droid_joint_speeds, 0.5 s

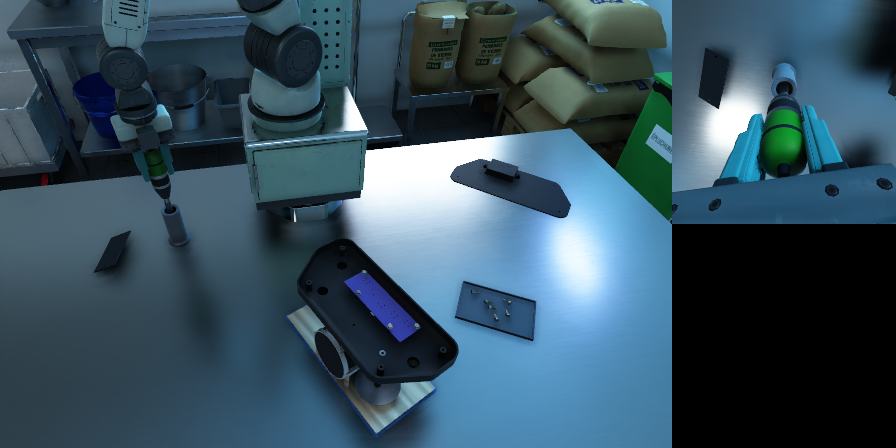R joints 60 18 -11 142 8 20 -96, 99 -304 960, -1 0 -100, -31 95 0, 35. Camera 883 -114 1517, -70 16 -69, 20 98 2

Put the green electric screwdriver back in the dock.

[0.11, 0.22, 0.12, 0.01, 0.08, -0.23, -0.08, 0.72]
